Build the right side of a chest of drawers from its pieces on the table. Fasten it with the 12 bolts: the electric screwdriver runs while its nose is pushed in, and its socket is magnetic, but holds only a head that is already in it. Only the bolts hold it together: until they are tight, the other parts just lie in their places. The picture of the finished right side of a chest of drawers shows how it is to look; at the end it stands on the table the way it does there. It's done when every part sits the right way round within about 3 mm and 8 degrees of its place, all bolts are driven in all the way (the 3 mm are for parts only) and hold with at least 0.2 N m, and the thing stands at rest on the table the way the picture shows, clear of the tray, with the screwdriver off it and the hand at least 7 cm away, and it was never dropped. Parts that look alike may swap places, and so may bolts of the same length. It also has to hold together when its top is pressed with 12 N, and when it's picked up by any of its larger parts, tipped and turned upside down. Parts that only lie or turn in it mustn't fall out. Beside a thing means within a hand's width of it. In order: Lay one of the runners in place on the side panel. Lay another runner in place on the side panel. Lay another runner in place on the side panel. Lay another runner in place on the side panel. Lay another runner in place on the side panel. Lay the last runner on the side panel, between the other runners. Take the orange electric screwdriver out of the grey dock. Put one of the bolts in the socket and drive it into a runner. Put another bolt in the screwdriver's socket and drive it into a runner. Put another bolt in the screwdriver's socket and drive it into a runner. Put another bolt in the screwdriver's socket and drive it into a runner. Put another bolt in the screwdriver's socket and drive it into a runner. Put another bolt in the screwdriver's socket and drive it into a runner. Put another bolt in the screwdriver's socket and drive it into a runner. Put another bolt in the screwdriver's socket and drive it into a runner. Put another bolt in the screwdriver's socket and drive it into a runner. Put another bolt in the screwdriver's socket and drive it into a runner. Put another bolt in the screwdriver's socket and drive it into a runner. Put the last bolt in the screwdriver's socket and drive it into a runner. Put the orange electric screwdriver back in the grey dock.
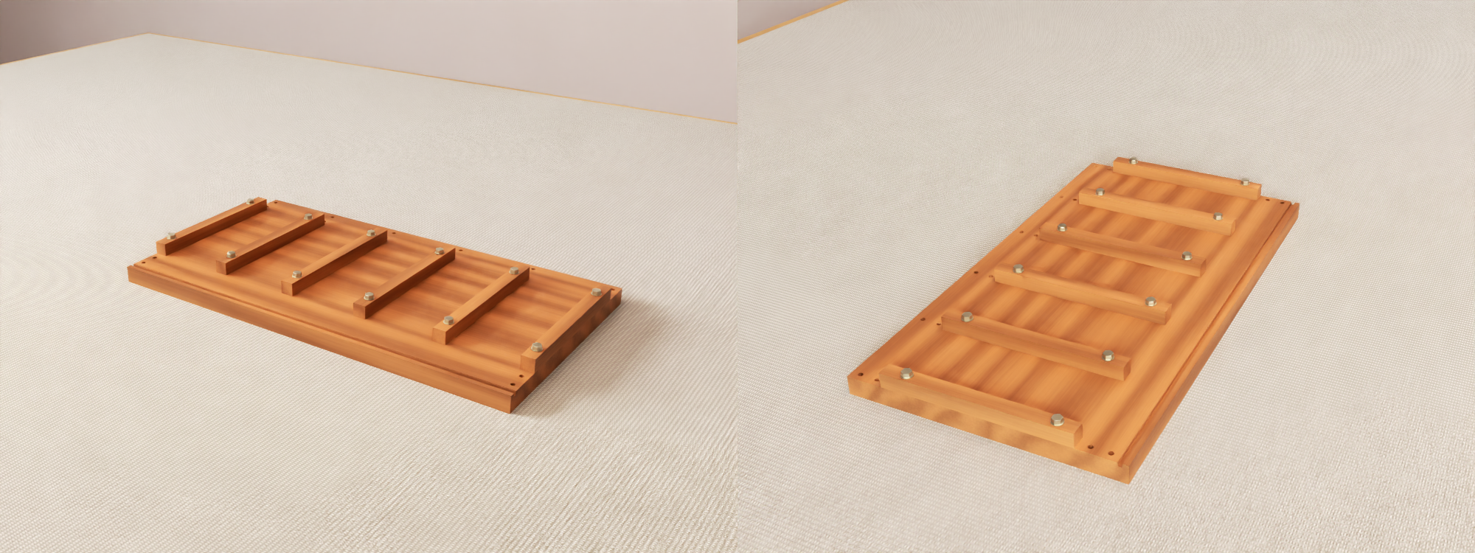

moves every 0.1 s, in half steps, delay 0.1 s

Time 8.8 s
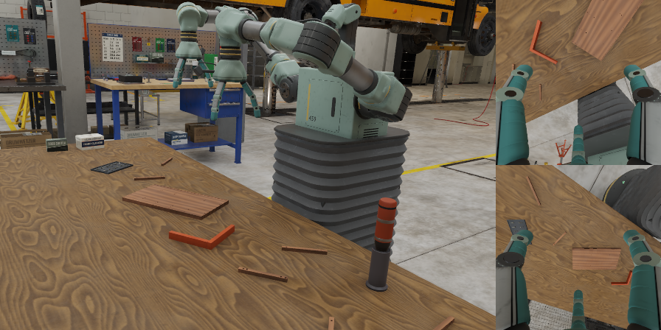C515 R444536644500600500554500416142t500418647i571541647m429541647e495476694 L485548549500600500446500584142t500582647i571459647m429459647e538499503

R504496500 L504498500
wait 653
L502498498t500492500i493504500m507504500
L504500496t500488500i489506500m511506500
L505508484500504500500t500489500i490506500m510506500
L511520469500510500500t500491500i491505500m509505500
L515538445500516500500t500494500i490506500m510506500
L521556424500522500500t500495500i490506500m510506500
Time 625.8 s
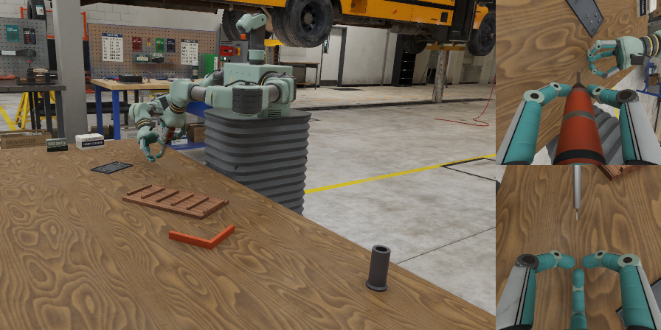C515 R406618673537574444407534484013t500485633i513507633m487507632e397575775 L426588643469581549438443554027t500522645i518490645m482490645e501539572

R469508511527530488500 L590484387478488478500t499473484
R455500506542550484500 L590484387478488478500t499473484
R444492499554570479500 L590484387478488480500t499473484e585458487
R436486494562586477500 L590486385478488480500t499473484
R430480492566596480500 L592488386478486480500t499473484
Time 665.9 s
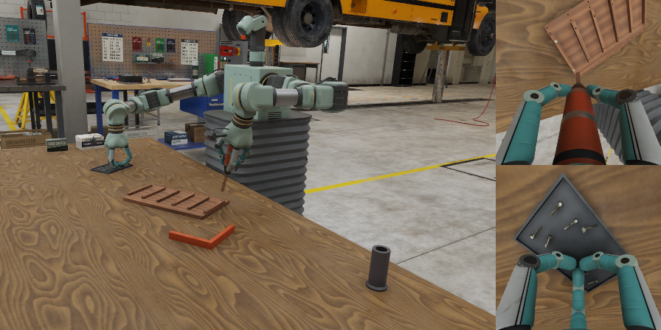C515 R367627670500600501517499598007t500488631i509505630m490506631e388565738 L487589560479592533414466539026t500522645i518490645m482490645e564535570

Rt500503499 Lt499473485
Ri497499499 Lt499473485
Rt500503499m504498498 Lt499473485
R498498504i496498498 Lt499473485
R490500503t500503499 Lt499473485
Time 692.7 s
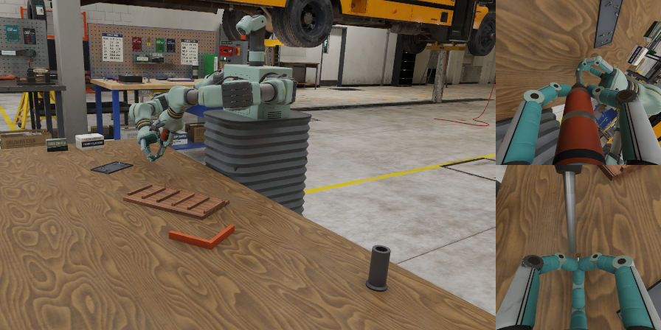C515 R406618673537574444407534484000t500492631i507504631m494504631e395573775 L419591656463575555408461492026t500522645i518490645m482490645e492537576

L494502497495506506500t499473485
L492504497495508506500t499473485
L492504497496506504500t499473485e490498505
R502494500e500500496 L496502500t499473485
L500500500498502502500t499473485
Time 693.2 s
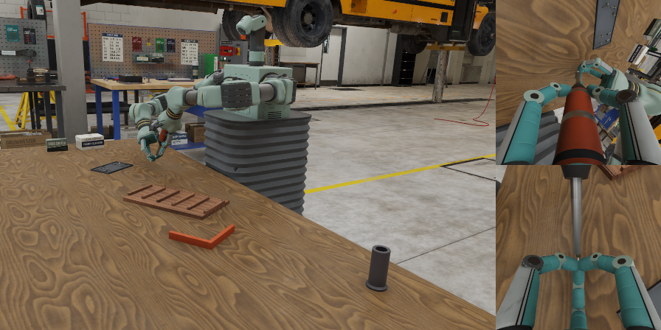C515 R406618673537574444407534484000t500492631i507504631m494504631e395573775 L418592656463576554409459496026t500522645i518490645m482490645e491537577

Lt499473485
Lt499473485
Lt499474485
Lt499474485
Lt499473485
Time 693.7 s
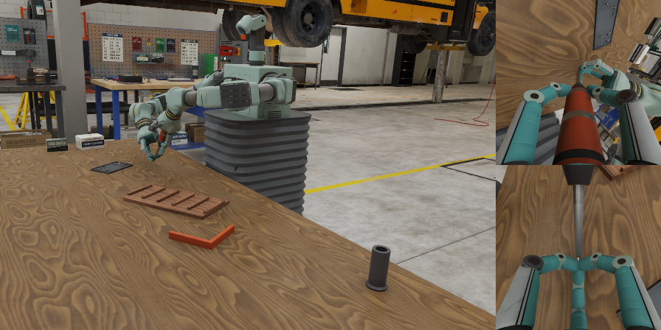C515 R406618673537574444407534484000t500492631i507504631m494504631e395573775 L417593656463576554409458498026t500522645i518490645m482490645e490537577

Lt499473485
L502496500t499473485
R502498500 Lt499473485
Lt499474485
Lt499474485
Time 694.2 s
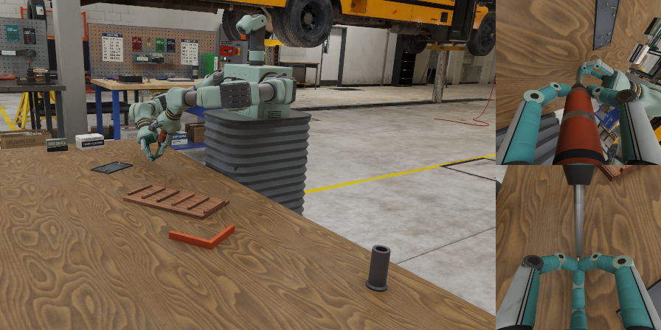C515 R406618673537574444407534484000t500492631i507504631m494504631e395573775 L417593656463576554409458498026t500522645i518490645m482490645e490537577

Lt499473485
Lt499473485
Lt499473485
Lt499473485
Lt499473485
Lt499473485
Lt499473485
Lt499473485
Lt499473485
Lt499473485
Lt499473485
Lt499473485
Lt499473485
Lt499473485
Lt499473485
Lt499473485
Lt499473485
Lt499473485
Lt499473485
Lt499473485
L504494500t499473485
Lt499473485
Lt499473485
L504494500t499473485
Lt499473485
Lt499473485
Lt499473485
Lt499473485
Lt499473485
Lt499473485
Lt499473485
Lt499473485
Lt499473485
Lt499473485
Lt499473485
Lt499473485m537519469
Lt499473485
Lt499473485
Lt499473485
Lt499473485
Lt499473485
Lt499473485
Lt499473485
Lt499473485
Lt499473485
Lt499473485
Lt499473485
Lt499473485
Lt499473485
Lt499473485
Lt499473485
Lt499473485
Lt499473485
L502498502t499473485e494496503
Re498502496 L500502504t499473485
Lt499473485e492498505
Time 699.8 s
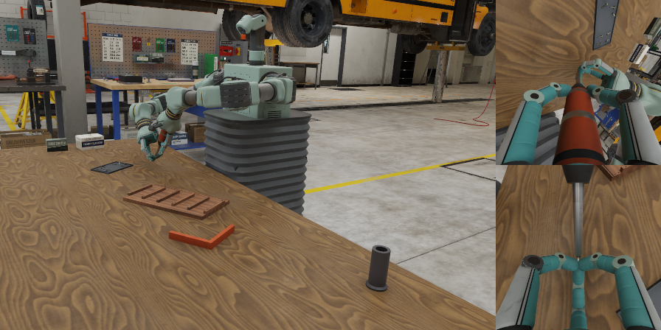C515 R406618673537574444407534484000t500492631i507504631m494504631e395573775 L417593656463576554409458498026t500522645i518490645m482490645e490537577

Lt499473485
L502498502t499473485m538518469
Lt499473485
Lt499473485
L502496500t499473485
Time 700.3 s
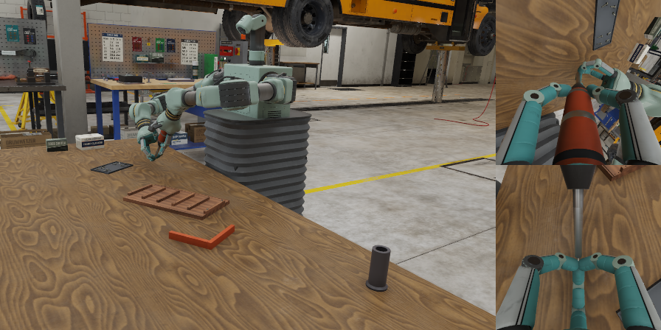C515 R406618673537574444407534484000t500492631i507504632m493504631e395573775 L417593656463576554409458498026t500522645i518490645m482490645e490537577

L504494498t499473485
L504492496t499473485
L506490497t499473485
L506488497t499473485
L506490497t499473485
Lt499473485
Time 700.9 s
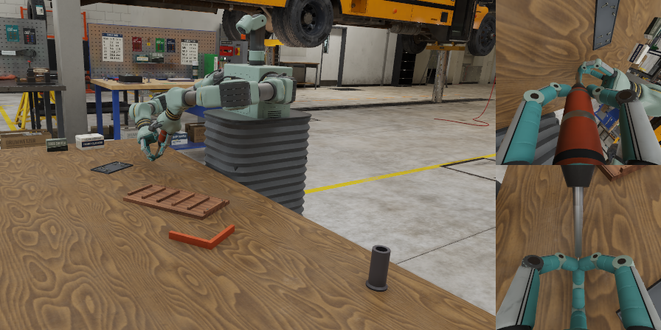C515 R406618673537574444407534484000t500492631i507504632m494504631e395573775 L417593656463576554409458498026t500522645i518490645m482490645e490537577

Lt499473485
Lt499473485
Lt499473485
Lt499473485
Lt499473485
Lt499473485
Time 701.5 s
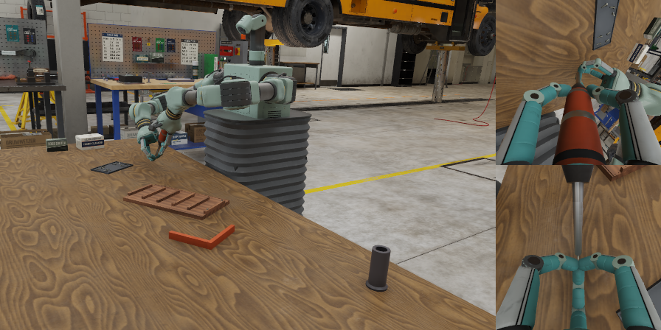C515 R406618673537574444407534484000t500492631i507504632m494504631e395573775 L417592656463576554409458498026t500522645i518490645m482490645e490536577

Lt499473485
Lt499473485
Lt499473485
Lt499473485
Lt499473485
Lt499473485
Lt499473485
Lt499473485
Lt499473485
Lt499473485
Lt499473485
Lt499473485
Lt499473485
Lt499473485
Lt499473485
Lt499473485
Lt499473485
Lt499473485
Lt499473485
Lt499473485
Lt499473485
Lt499473485
Lt499473485
Lt499473485
Lt499473485
Lt499473485
Lt499473485
Lt499473485
Lt499473485
Ri496499498 Lt499473485
Lt499473485
Lt499473485
Ri497498498 Lt499473485
Lt499473485
Lt499473485
Rt500503499 Lt499473485
Lt499473485
Lt499473485
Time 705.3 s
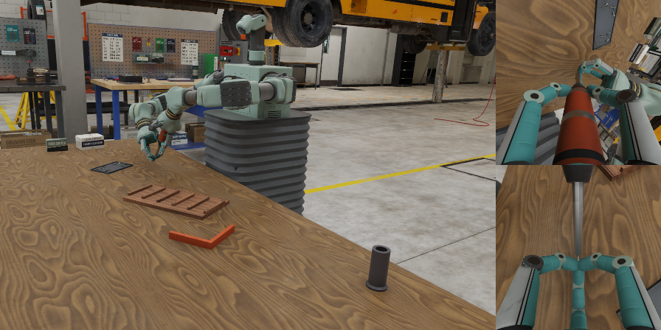C515 R406618673537574444407534484000t500492632i507504632m493504631e395573775 L417592656463576554409458498026t500522645i518490645m482490645e490536577

Ri496498497m503498498 Lt499473485
Lt499473485
Lt499473485
Lt499473485
Lt499473485
Lt499473485
Lt499473485
Lt499473485
Lt499473485
Lt499473485
Lt499473485
Lt499473485
Lt499473485
Lt499473485
Rt500503498 Lt499473485
Lt499473485
Lt499473485
Lt499473485
Lt499473485
Lt499473485
Lt499473485
Lt499473485
Lt499473485
Lt499473485
Lt499473485
Lt499473485
Lt499473485
Lt499473485
Lt499473485
Lt499473485
Lt499473485
Ri496498498 Lt499473485
Lt499473485
Lt499473485
Lt499473485
Lt499473485
Lt499473485
Lt499473485
Lt499473485
Lt499473485
Lt499473485
Lt499473485
Lt499473485
Lt499473485
Lt499473485
Lt499473485
Lt499473485
Lt499473485
Lt499473485
Lt499473485
Lt499473485
Lt499473485
Lt499473485
Lt499473485
Lt499473485
Lt499473485
Lt499473485
Lt499473485
Ri497498498 Lt499473485
R502500500m503498499 Lt499473485
Rt500501499i499499499m501499499 L502494500t499473485
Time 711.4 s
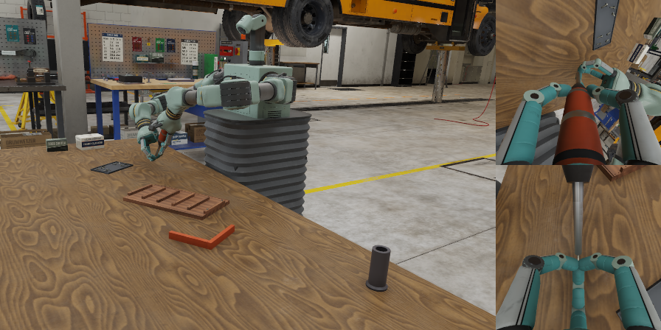C515 R406618673537574444407534484000t500492632i506504632m493504631e395573775 L417592656463576554409458498026t500522645i518490645m482490645e490536577

Rt500499500i501500500m499500500 L502494502t499473485
Rt500498500i502501500m498501500 L502492502t499473485
Rt500494500i506504500m495503500 L504492500t499473485
Rt500494500m495503500 L507486493t499473485
Rm496503501 L513478485498502500500t499473485
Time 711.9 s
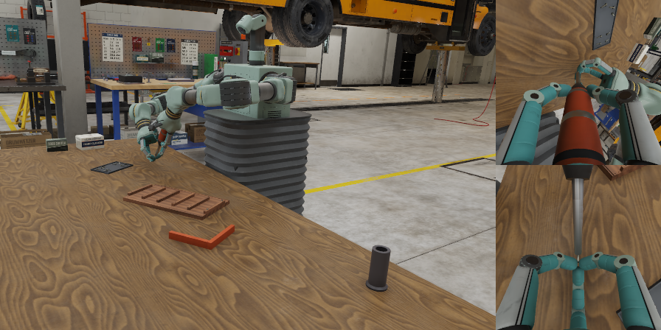C515 R406618673537574444407534484007t500488632i510506632m490505631e395573775 L417592656463576554409458498026t500522645i518490645m482490645e490536577

L521472466496502500500t499473485
L531470446492504497500t499473485
R502498502 L539474417484506495500t499473485
Rt500500501 L549480394479508492500t499473485
R495504506502502500500 L555482378475510492500t499473485
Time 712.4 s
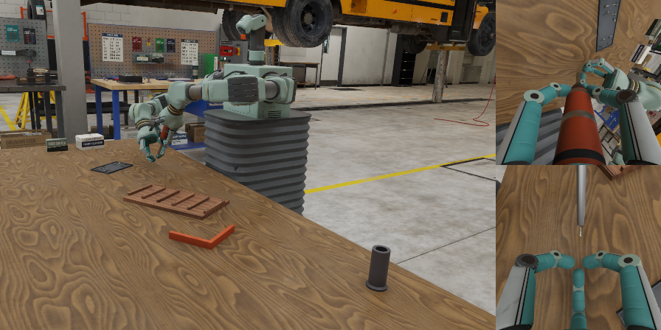C515 R406618673537574444407534484014t500485632i513508632m488508632e395573775 L421588649465578552409458501026t500522645i518490645m482490645e496533574

R487508507504504500500 L557484370473512492500t499473485
R467508509514512499500 L555484370473512490500t499473485
R445506509526522498500 L554484368471512489500t499473485
R417496503542536498500 L556484368471514487500t499473485e555460491
R398486497554548499500 L556484366471514489500t499473485
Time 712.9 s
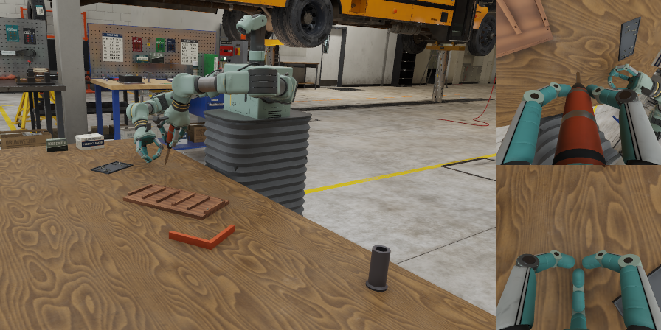C515 R400620675534579448407536493014t500485633i513508632m487508632e395572775 L432586621474589538407466515026t500522645i518490645m482490645e510526570

R382476490562560501500 L556484366473514488500t499473485
R375472487564566504500 L556486366473514488500t499473485
R371472485563572510500 L556486368473514488500t499473485
R371472485561572513500 L556486368473514488500t499473485
R377478487557570517500 L558486368473514486500t499473485
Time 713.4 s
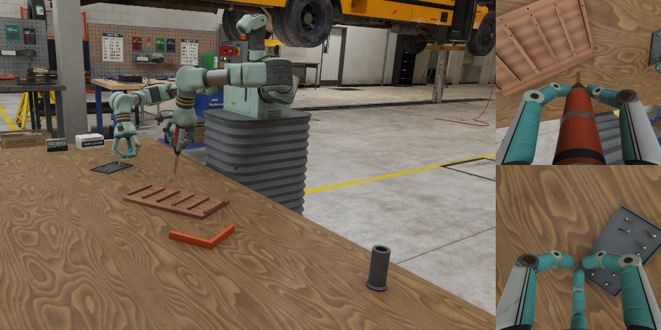C515 R377617673517595473414527544014t500485633i513508632m487508632e388561759 L443584595484596524407477530026t500522645i518490645m482490645e521520568

R389486488549564518500 L558486367473514486500t499473485e524472506
R412496492537552517500 L558486367473514486500t499473485
R438506497527536514500 L556488368473514486500t499473485
R464508499515522509500 L550496382475512486500t499473485
R484508501 L543506401479510488500t499473485
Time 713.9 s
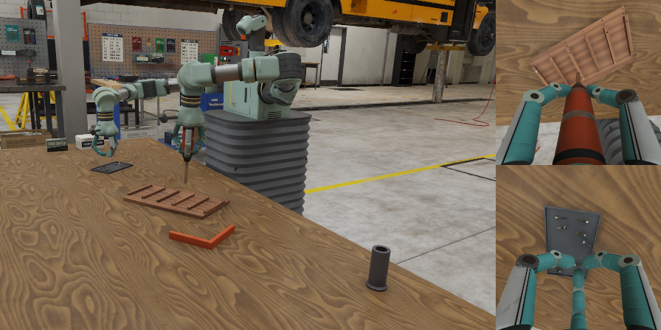C515 R357616671502600498436503576014t500485633i513508632m487508632e385551738 L454583568494599508409491541026t500522645i518490645m482490645e528515569

L530520432485506491500t499473485
L517530461t499473485
L507528485494502497500t499473485
L502518496t499473485
Lt499473485
